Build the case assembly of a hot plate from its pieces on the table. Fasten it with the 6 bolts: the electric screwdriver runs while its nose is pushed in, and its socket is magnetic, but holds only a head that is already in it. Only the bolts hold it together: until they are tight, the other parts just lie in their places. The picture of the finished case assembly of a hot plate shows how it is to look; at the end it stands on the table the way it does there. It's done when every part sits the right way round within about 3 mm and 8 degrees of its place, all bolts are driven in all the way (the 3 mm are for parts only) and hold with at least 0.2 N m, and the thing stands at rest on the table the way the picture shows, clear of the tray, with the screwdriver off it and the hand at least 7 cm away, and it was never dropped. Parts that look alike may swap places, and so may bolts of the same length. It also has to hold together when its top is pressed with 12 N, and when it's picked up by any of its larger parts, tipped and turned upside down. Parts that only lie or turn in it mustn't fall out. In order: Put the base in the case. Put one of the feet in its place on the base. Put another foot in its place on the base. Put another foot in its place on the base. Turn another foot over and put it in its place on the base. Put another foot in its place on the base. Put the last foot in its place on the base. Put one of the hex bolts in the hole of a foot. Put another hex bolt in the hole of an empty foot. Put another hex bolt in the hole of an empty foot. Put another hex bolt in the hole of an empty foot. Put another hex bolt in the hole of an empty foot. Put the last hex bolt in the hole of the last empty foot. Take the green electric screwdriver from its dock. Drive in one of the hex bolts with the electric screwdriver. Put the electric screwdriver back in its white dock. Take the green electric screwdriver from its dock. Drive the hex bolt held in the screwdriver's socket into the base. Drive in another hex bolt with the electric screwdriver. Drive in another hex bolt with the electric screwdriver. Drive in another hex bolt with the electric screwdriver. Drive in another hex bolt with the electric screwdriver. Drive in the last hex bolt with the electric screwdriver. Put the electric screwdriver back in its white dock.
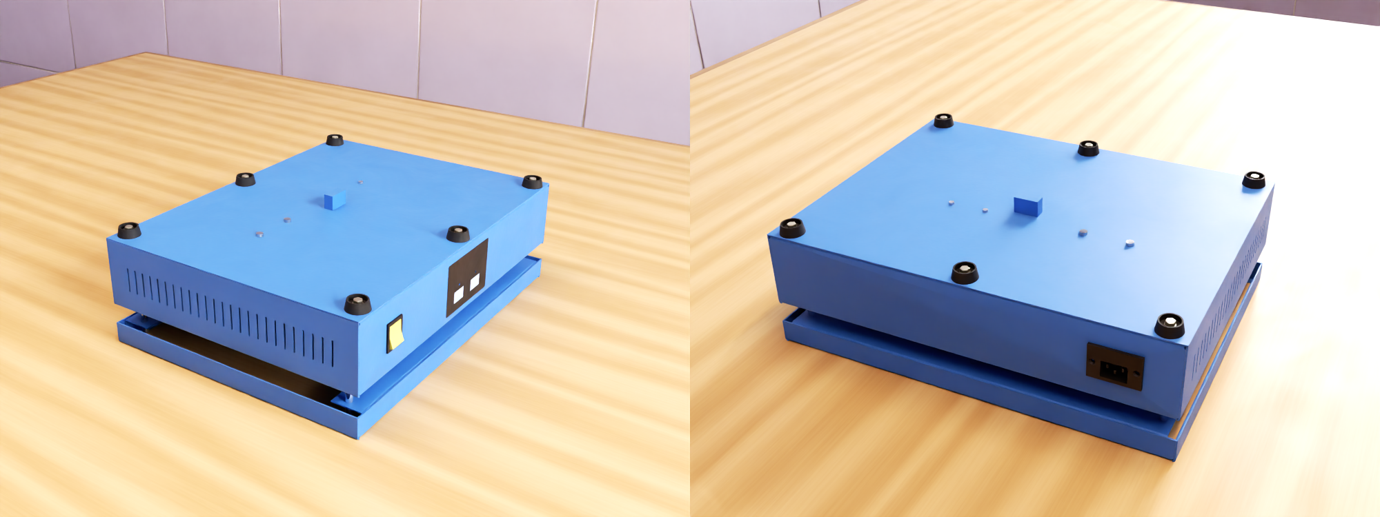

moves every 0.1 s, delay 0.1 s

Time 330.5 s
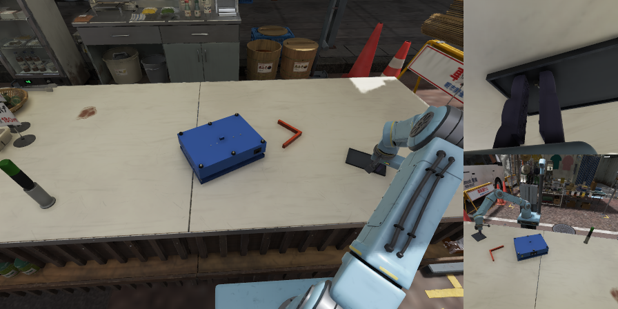C545 R645668394511598513419501559012e608570329

R500504500
R500500500
hold
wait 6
R500500500500500500488
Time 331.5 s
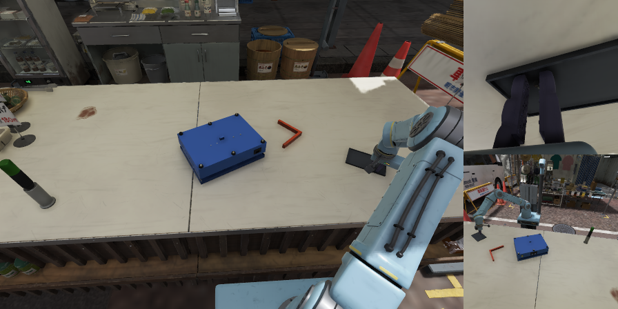C545 R645668394511598513419501559012e608570329

hold
hold
hold
hold
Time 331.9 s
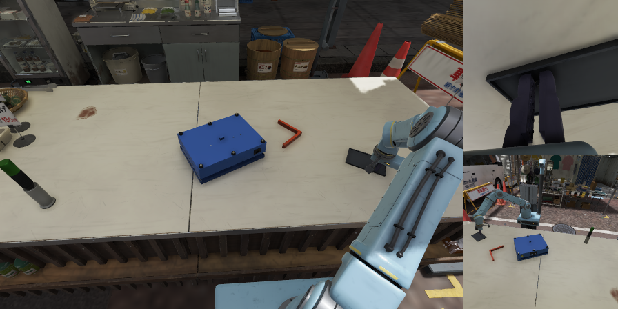C545 R645668394511598513419501559006e608570329

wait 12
R500498500
R500496500
R499489499499500501500
R499482499497500502500
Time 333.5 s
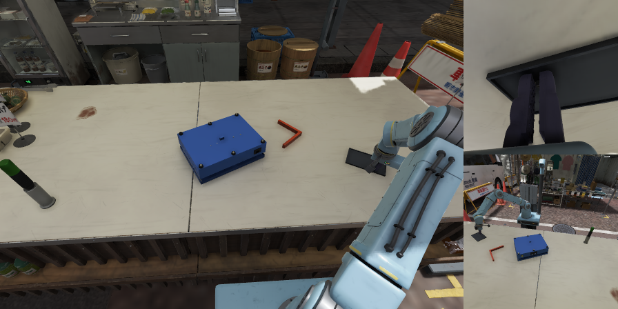C545 R645667394511599513419501559006e608569329

R499475500494500504500
R500471501492500506500
R500474501492500506500
R500481501494500505500
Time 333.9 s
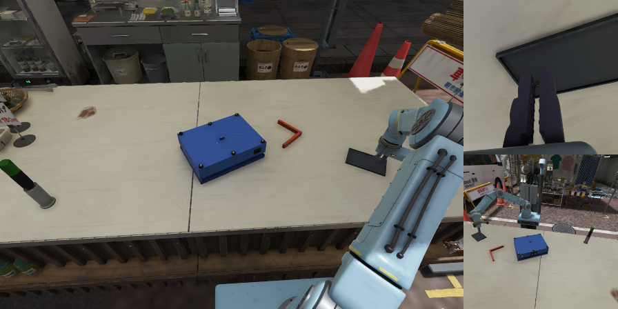C545 R645656394505600504419501559006e607568329

R500491501496500503500
R500497500
hold
hold
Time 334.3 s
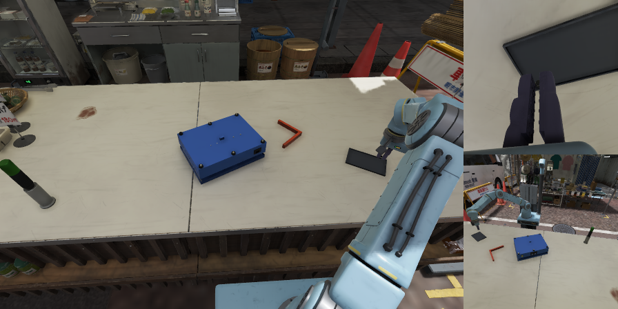C545 R645652394501600499419501559006e607569330

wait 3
B500502500
B500510500
B500524500
B500539500
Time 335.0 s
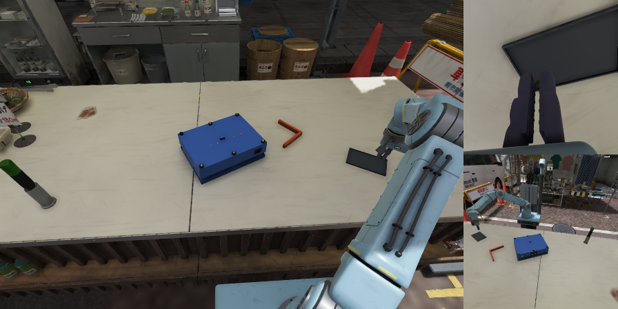C545 R645652394501600499419501559006e604569330

B500549500
B500554500
B500555500
B500551500
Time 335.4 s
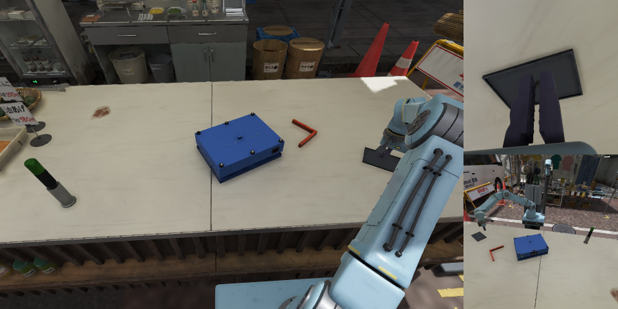C545 R645652394501600499419501559006e604569330

B500543500
B500531500
B500515500
hold
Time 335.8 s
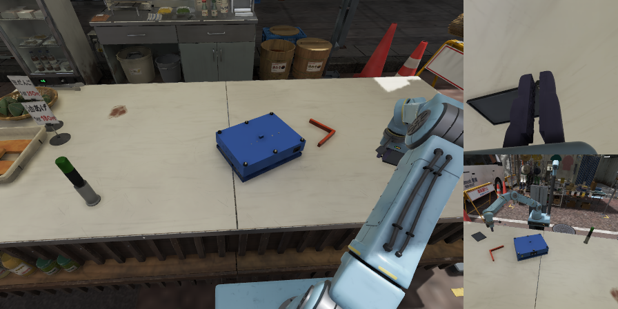C545 R645652394501600499419502559006e607569330

hold
hold
hold
hold
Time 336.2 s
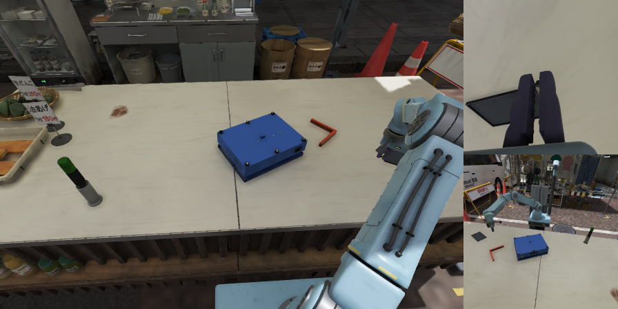C545 R645652394501600499419501559006e607569330

hold
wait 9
R496498501
R490495502498501501500
R480489503496503503500
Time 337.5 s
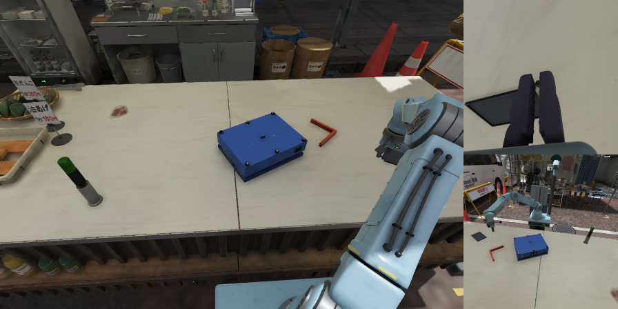C545 R643651394501600498420502559006e605568330

R469483505494505505500
R460478506493506506500
R456477507492506506500
R455477507492506507500
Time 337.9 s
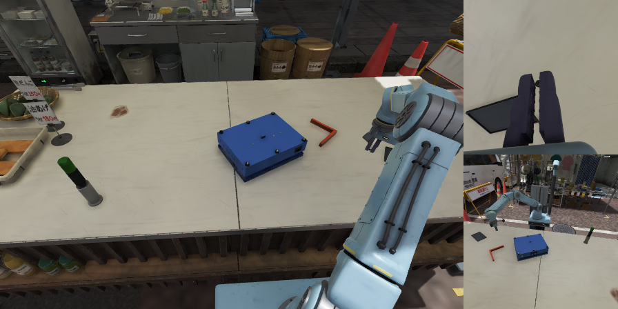C545 R627642397492599489425502566006e598564333

R453477507492506508500
R453477507492506508500
R452477507493506508500
R451481508493506508500
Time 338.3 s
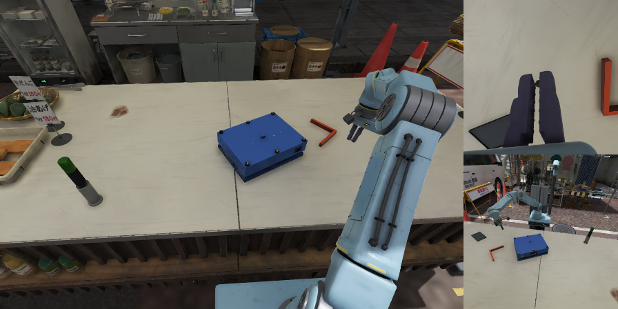C545 R607632400480596480431501573006e589562337

R450487508492507509500
R449493508492507509500
R449497507493507509500
R449499507494507510500e490506508
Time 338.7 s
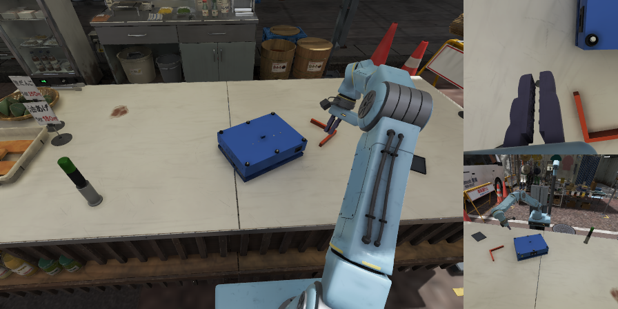C545 R585628403466590472439502580006e582563341

R449500508493507510500
R451500508493507510500
R450500509494507510500
R451501509495507510500
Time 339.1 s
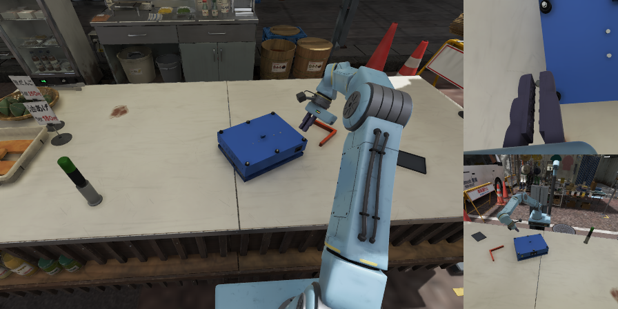C545 R563628407450581468448502586006e577566345

R450501508495507511500
R449502507495507511500
R448502508495507511500
R447504508495507510500
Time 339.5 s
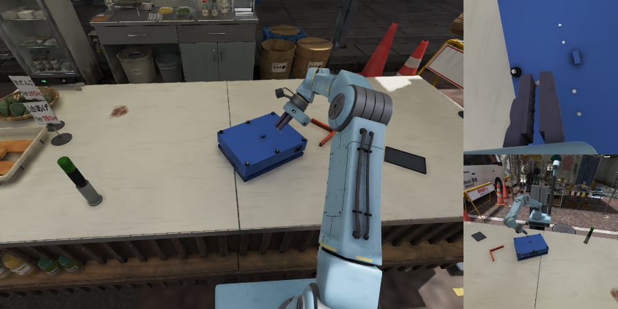C545 R540629410435569469457501590006e571569349

R447507508495507510500
R447509508496507511500
R448510508497507512500
R450510508497508511500
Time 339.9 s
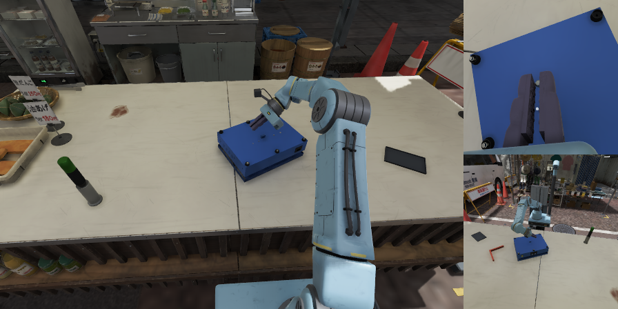C545 R517632414422555472466501594006e563574353

R451510507497508510500e489513508
R457510507498506509500
R464512508498505508500
R476511508499503505500
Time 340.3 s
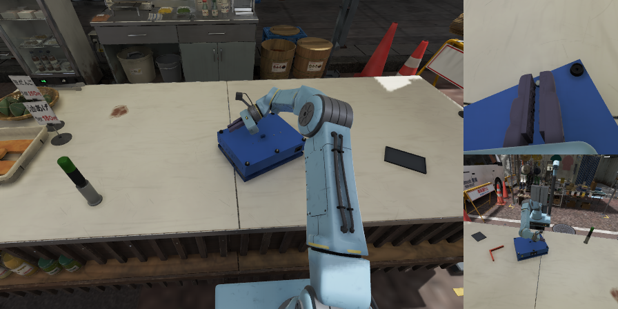C545 R498637417413543477475501597006e558580356

R486509505
R495506503
hold
R500501500
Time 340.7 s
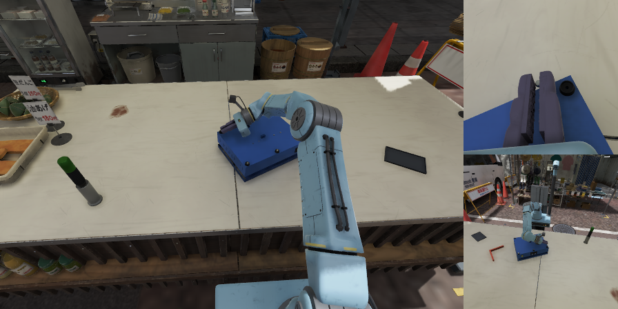C545 R494639419412541478476500597006e556584358

hold
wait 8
R500500503
R499501506
R497503509
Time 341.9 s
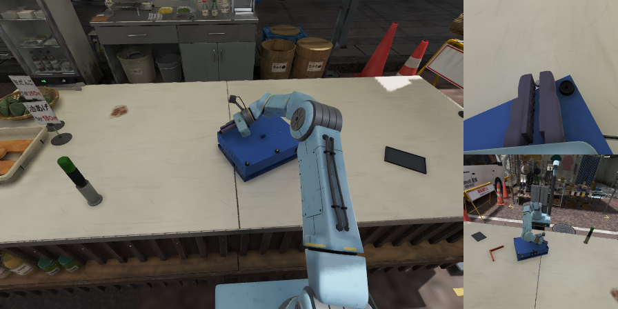C545 R494639419412542478476500597006e556585358

R496503512
R497503512500501500500
R498504508
R499504505
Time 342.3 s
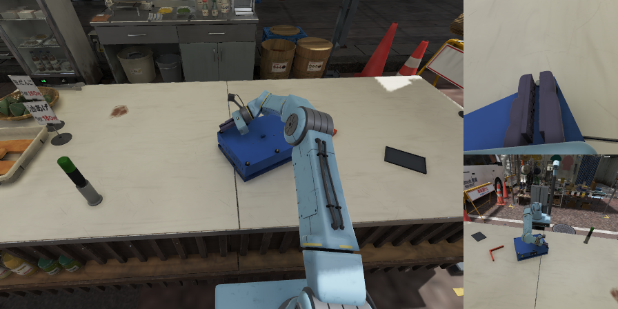C545 R493641424412542478477500597006e553591360

hold
R500501501
hold
hold
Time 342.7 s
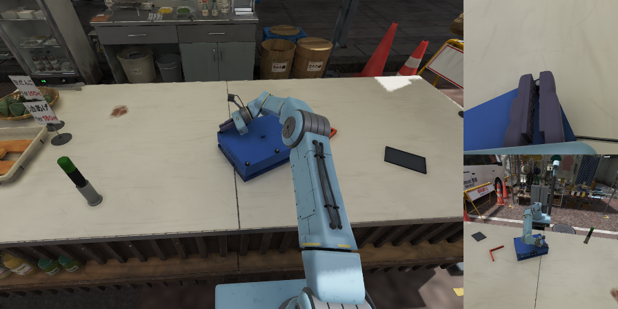C545 R493642425412542479477500597006e553592360

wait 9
R500501500
R500503500
R500504500
R500503500
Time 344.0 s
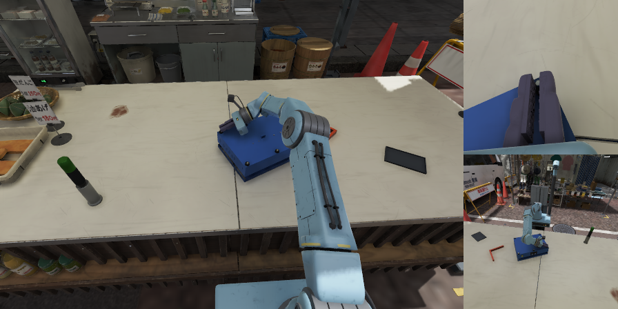C545 R493643425412542479477500597006e553593361

hold
hold
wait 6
R500500501
hold
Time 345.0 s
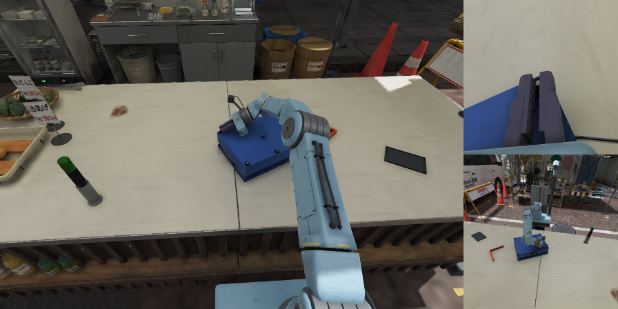C545 R493643425412542479477500597006e553593361

hold
hold
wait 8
R500500500500500500514
R500500500500500500505
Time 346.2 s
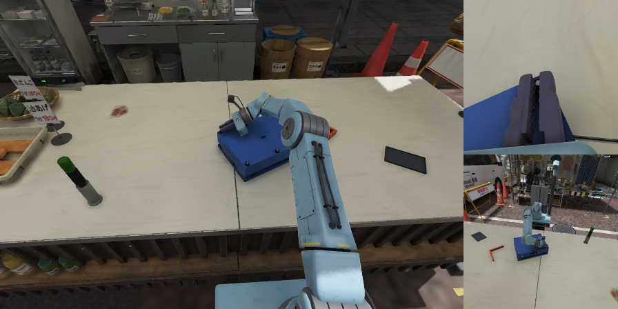C545 R493643425412542479477500597006e553593361

hold
hold
hold
R500499501
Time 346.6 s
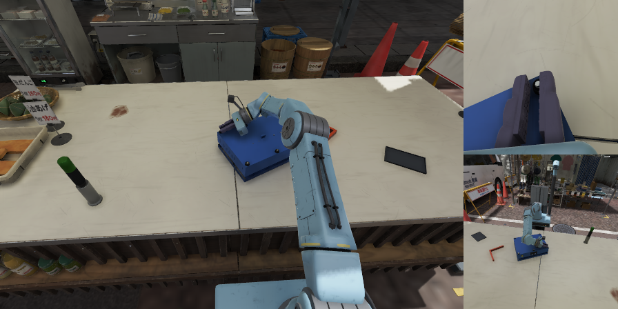C545 R493643425412542479477500597011e553593361

R499499503
R499499502
hold
hold
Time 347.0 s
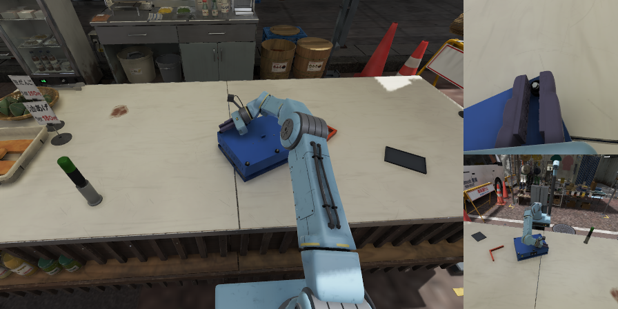C545 R493643426412542479477500597011e552594361

hold
hold
hold
hold
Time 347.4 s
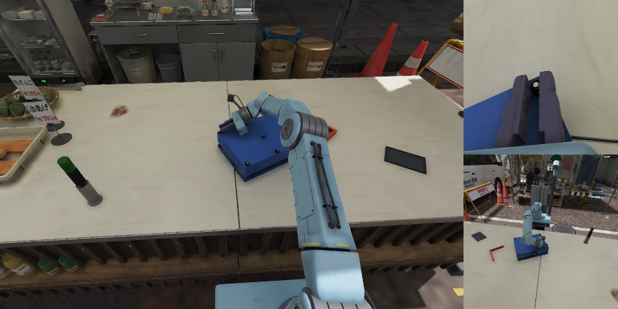C545 R493643426412542479477500597011e552594361

hold
hold
hold
hold
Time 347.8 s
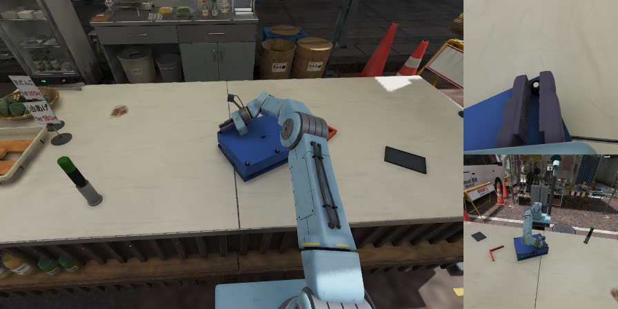C545 R493643426412542479477500597011e552594361

hold
hold
hold
hold
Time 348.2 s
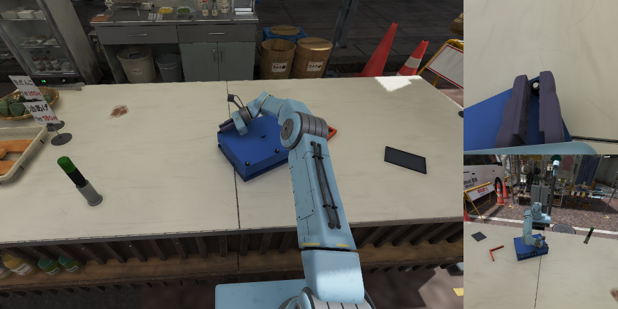C545 R493643426412542479477500597011e552594361

hold
hold
hold
hold
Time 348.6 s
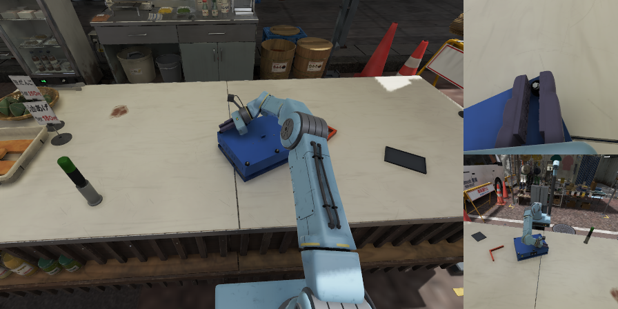C545 R493643426412542479477500597011e552594361

hold
hold
hold
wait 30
R500500500500500500540
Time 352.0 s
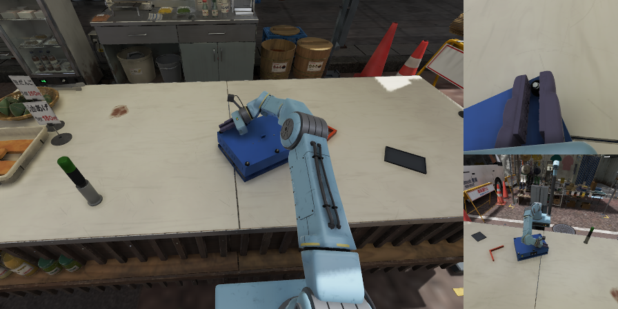C545 R493643426412542479477500597011e552594361

R500498500500500500540
R498494500500500500536
R492488496501501498500
R484483491501503496500
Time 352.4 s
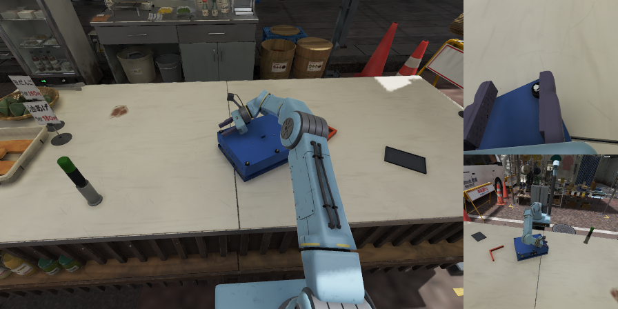C545 R491640425412543479477500597052e551591360

R475479484501505495500
R468479478501507493500
R463478474501507491500
R461477474501507491500
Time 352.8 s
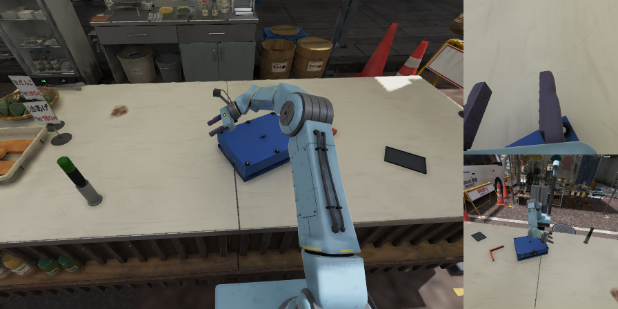C545 R478631417415552488486500599052e545571352

R461479476501508491500
R460478475501508491500
R460479475500508491500
R460480475500508491500
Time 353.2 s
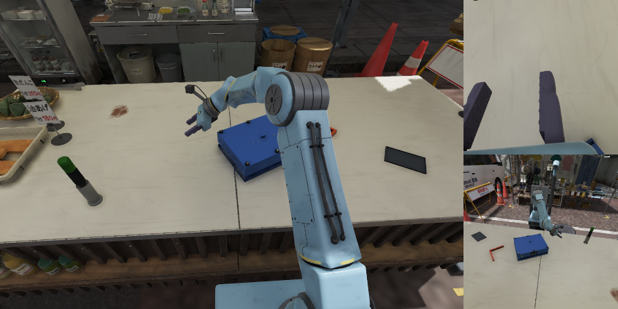C545 R461622406422563499498500600052e532555340

R459483474500507491500
R459486473500507490500
R458490472499508490500
R457491471499509490500
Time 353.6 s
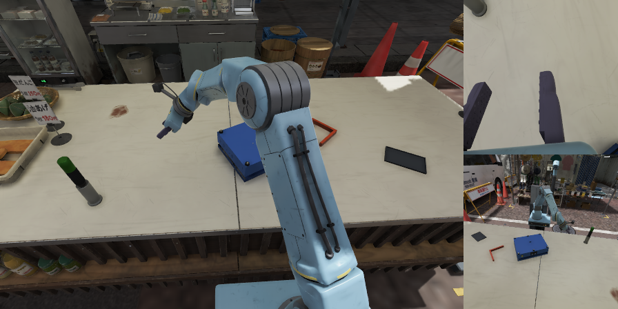C545 R443615394432573507510500600052e517546327

R457494472499509490500
R457494472499508491500
R457494471498508491500
R458493472498509490500
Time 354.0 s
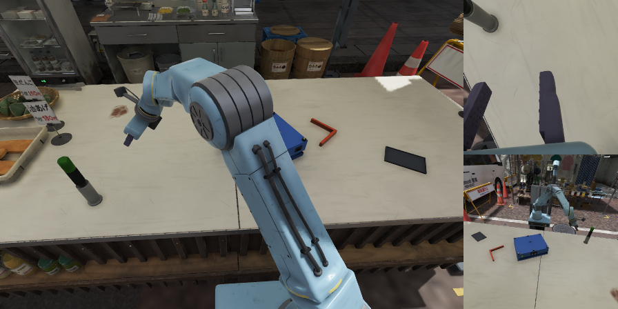C545 R424612382444582513522499597052e500545314

R456492471497509490500
R457492472497508491500
R457491473497508491500
R458491475497509491500
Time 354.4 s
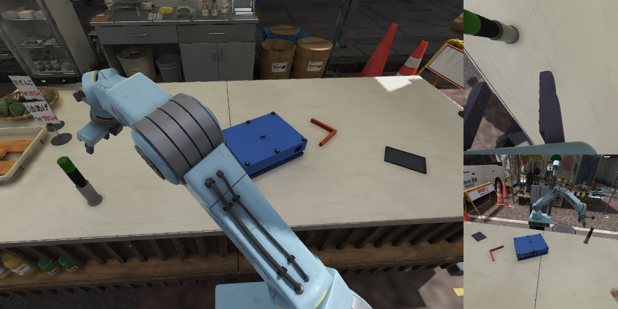C545 R406609370458590516535499594052e484552304

R461493477497508492500
R467499480497506493500
R477506487498504495500
R486514494499502498500
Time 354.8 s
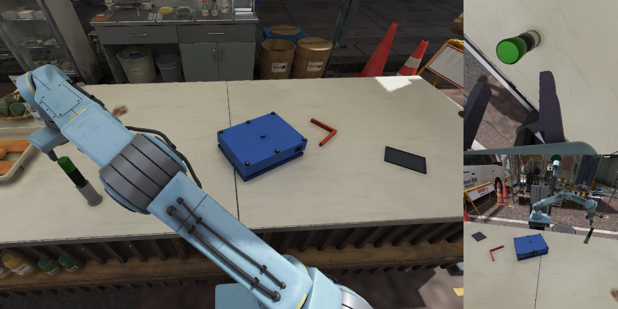C545 R391608362470594516544499590052e471567303

R494515498
R498512500500500500500
R500506500
hold
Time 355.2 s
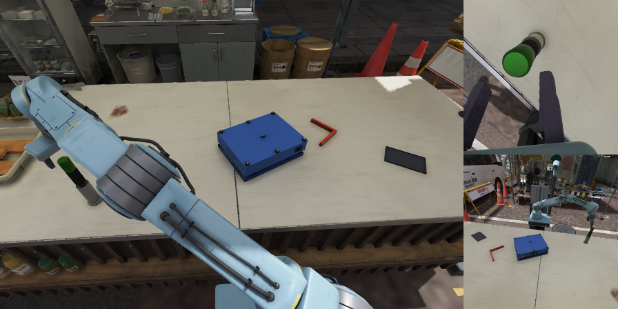C545 R390613361470594516545499589052e469569303

hold
hold
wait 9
R499501500500500500496
R499504500
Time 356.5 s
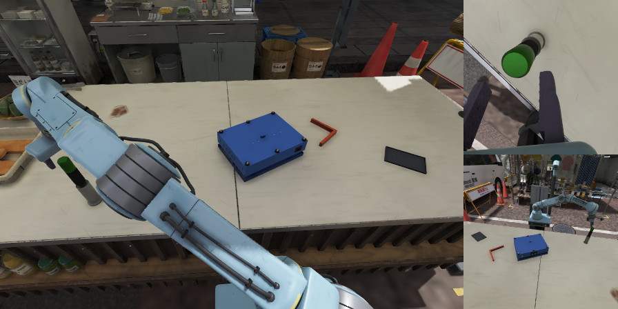C545 R389613361470594516545499590052e469569303

R498508499
R497514499
R495519499
R494521500
